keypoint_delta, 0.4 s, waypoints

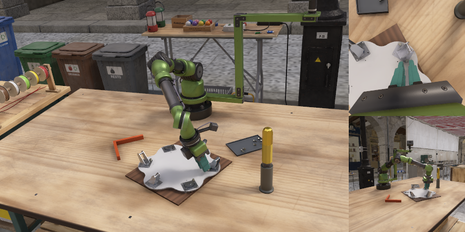R 31 739 1044, 28 95 15, 47 0 -88, 14. Camera 783, -5 45 89, 100 10 0

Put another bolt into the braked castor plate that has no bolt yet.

R517453518484508482474508478
